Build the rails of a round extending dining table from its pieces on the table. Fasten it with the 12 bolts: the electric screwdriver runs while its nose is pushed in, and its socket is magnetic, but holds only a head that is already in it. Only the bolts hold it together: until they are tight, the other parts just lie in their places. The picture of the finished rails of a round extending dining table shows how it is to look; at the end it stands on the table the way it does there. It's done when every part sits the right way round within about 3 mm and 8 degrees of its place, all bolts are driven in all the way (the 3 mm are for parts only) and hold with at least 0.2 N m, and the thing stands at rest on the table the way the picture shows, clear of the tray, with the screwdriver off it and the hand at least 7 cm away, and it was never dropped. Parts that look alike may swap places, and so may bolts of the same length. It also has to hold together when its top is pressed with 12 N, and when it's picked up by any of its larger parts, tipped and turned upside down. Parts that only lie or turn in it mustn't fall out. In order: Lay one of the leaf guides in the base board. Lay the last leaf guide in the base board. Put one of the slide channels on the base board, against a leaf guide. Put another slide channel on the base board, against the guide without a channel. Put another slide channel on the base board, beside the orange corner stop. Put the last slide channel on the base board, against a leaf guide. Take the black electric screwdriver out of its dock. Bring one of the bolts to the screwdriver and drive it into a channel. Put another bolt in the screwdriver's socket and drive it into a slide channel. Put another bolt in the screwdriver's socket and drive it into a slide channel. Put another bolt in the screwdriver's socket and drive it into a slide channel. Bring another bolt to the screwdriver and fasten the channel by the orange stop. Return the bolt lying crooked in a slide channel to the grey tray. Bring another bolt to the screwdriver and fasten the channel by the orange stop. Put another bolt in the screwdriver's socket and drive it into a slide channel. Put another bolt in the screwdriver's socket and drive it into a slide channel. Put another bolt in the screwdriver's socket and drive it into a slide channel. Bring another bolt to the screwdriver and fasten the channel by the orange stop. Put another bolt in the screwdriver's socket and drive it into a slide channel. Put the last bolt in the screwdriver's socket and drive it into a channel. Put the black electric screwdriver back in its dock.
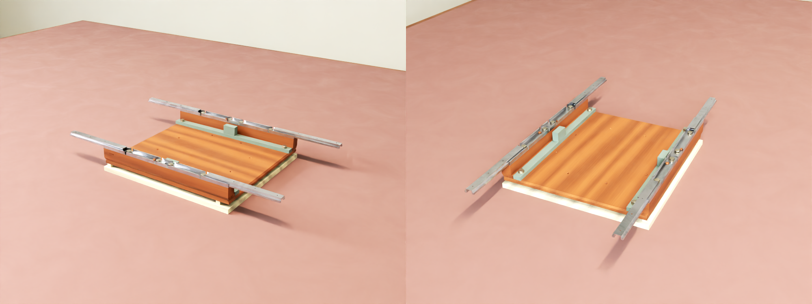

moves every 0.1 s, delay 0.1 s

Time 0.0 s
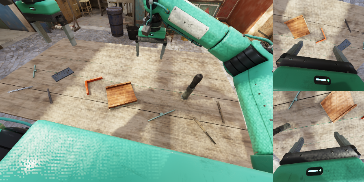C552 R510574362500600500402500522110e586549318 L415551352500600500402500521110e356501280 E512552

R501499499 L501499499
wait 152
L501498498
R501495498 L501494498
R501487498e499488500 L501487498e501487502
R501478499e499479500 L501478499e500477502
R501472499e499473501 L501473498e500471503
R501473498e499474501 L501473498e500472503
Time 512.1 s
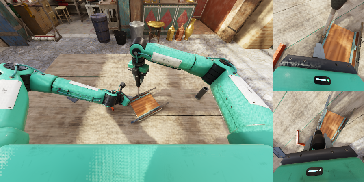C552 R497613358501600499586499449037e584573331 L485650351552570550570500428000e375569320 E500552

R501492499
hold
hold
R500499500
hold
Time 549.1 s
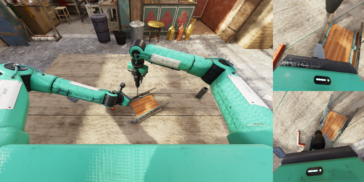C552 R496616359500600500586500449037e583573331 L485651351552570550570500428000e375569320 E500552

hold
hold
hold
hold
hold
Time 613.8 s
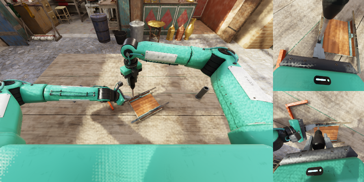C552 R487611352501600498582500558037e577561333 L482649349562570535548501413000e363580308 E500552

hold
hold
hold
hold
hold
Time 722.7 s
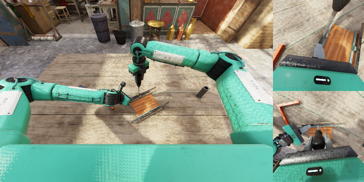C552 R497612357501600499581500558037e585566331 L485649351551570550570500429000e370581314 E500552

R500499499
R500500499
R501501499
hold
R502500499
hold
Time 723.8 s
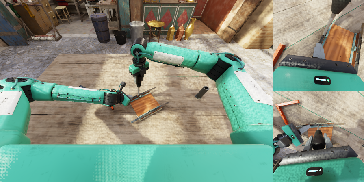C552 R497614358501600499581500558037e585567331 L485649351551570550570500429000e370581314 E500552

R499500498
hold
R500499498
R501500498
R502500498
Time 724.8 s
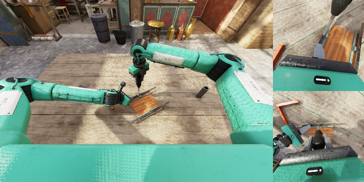C552 R497614357501600499581500558037e586567331 L485649351551570550571500429000e370581314 E500552

hold
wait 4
R500503499
R500505499
hold
hold
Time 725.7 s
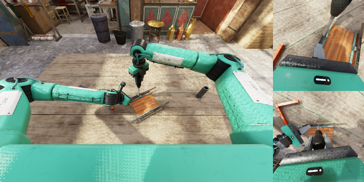C552 R497615357501600499581500558037e585567331 L485649351551570550571500429000e370581314 E500552

hold
hold
R500504499
hold
hold
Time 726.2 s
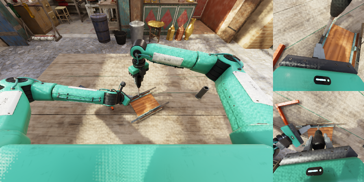C552 R497615357501600499581500558037e585567331 L485649351551570550571500429000e370581314 E500552

hold
R501503500
R501504500
hold
hold
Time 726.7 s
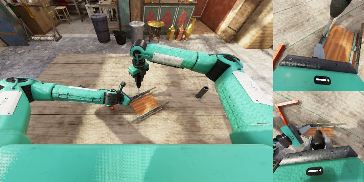C552 R497615358501600499581500558037e585568331 L485649351551570550571500429000e370581314 E500552

hold
hold
R500504499
hold
hold
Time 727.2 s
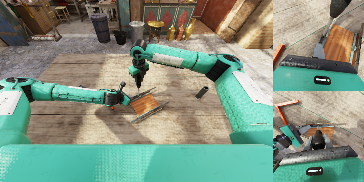C552 R497616358501600499581500558037e585568331 L485649351551570550571500429000e370581314 E500552

hold
hold
R501504499
hold
hold
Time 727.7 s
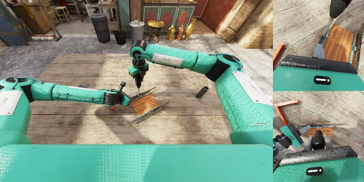C552 R497616357501600499581500558037e585568331 L485649351551570550571500429000e370581314 E500552

hold
hold
R500504499
hold
hold
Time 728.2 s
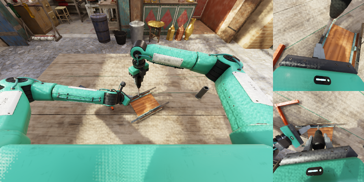C552 R497616357501600499581500558037e585568331 L485649351551570550571500429000e370581314 E500552

hold
R501504499
hold
hold
hold
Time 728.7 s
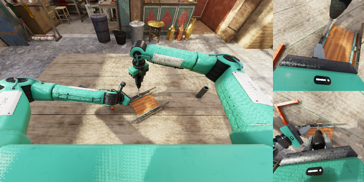C552 R497616357501600499581500558037e585568331 L485649351551570550570500429000e370581314 E500552

hold
R500504499
hold
hold
R501504499
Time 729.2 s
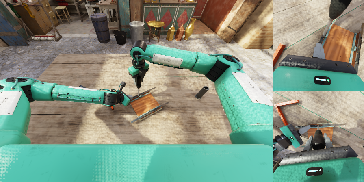C552 R497616357501600499581499558037e585568331 L485649351551570550570500429000e370581314 E500552

hold
hold
L500506499
hold
hold
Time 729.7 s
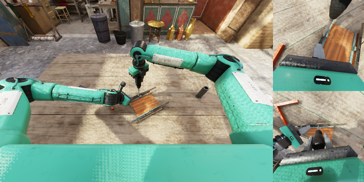C552 R497616357501600499581500558037e585568331 L485649351551570550570500429000e370581314 E500552

hold
hold
L500506499499500501500
hold
Re498513499
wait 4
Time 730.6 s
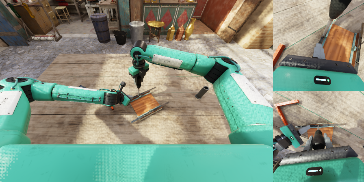C552 R497616357501600499581500558037e585571331 L485649351551570550570500429000e370581314 E500552

hold
hold
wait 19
R500500499
R500496499
R500494499
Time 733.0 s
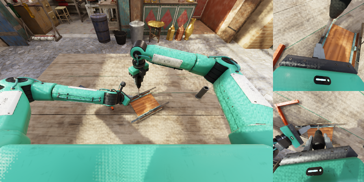C552 R497616357501600499581500558037e585570331 L485649351551570550570500429000e370581314 E500552

R501491499
R501482499
R501474500 L500505498
R500468500499500500500 L501497498
R500464500e498474502 L500488497500500500500
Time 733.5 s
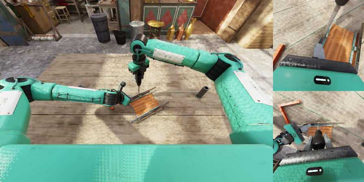C552 R497606357501600498581500558037e585565331 L485649351550570550571500429000e370580314 E500552

R500469499e500469501 L494477491
R501476499 L484472482e480484488
R501487498e499490500 L470474477498499500500
R500495499 L458480478495497501500
L449489490491494502500e464472468
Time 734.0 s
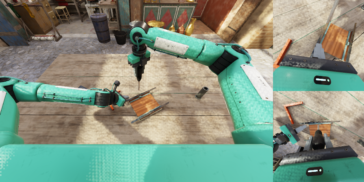C552 R497599357501600498581500558037e584560331 L476640344550571549571498430000e362576308 E500552

Re499503500 L444504499487492504514
L441507506485491504507e474475469
L441505507485491504500
L441509506486490505500
L443506508487490505504
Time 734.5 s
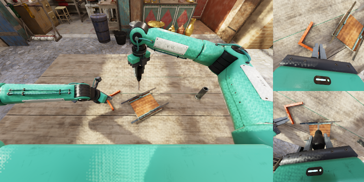C552 R497598357501600498581500558037e585558331 L443642345537585537582488445004e344560288 E500552

L443507507487490506500
L443506506487489506503
L442505506487489507500
L442505506488489507500
L442505505488489507500
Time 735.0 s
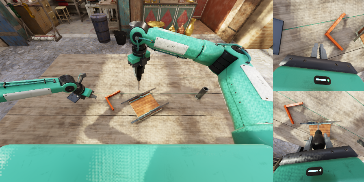C552 R497598357501600498581500558037e585558331 L415645349523594523592486463008e339557279 E500552

L442505504489488508503
L442504506489488509500
L442505507489488509500e502497503
Re500498500 L446509506491489508500
L452513504492491508500
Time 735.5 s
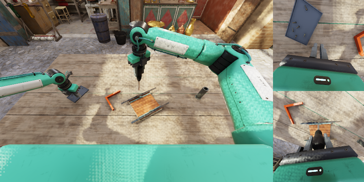C552 R498598357501600498581500558037e585558331 L382649353506600505599495487011e338556275 E500552

L468517502495494506500
L486518501498497503504
L496511500
hold
L501499498500500501497
